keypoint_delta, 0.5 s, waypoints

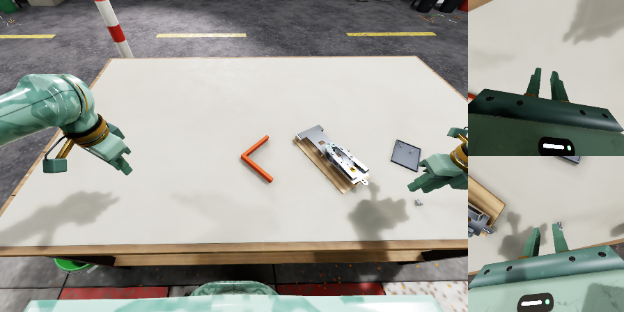R 509 464 225, -3 100 -1, 100 3 -9, 25. L -285 403 252, 1 100 -1, -87 1 48, 20. Base. Camera 524, 0 81 58, 100 0 0

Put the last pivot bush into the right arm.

R525505485506501507505499500 L500500500 B500500500
